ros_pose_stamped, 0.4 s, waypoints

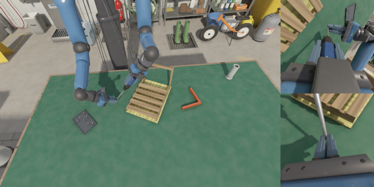R 481 -138 57, 0 72 -69, 100 0 0, 7. L 481 -24 182, -2 -63 -78, 0 -78 63, 34. Base. Camera 1006 -95 802, -56 14 -81, 33 94 -6
right_pose: {position: {x: 0.4810, y: -0.1383, z: 0.0566}, orientation: {x: -0.651, y: -0.650, z: -0.277, w: 0.278}}
right_gripper: {position: 0.0071}
left_pose: {position: {x: 0.4806, y: -0.0238, z: 0.1817}, orientation: {x: 0.942, y: -0.003, z: -0.008, w: 0.335}}
left_gripper: {position: 0.0338}
base: {forward: 0.0000, left: 0.0000, turn_left: 0.000}

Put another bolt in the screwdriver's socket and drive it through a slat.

right_pose: {position: {x: 0.4831, y: -0.1524, z: 0.0642}, orientation: {x: -0.651, y: -0.652, z: -0.277, w: 0.273}}
right_gripper: {position: 0.0111}
left_pose: {position: {x: 0.4828, y: -0.0224, z: 0.1837}, orientation: {x: 0.942, y: -0.003, z: -0.008, w: 0.337}}
left_gripper: {position: 0.0240}
base: {forward: -0.0001, left: -0.0001, turn_left: 0.000}
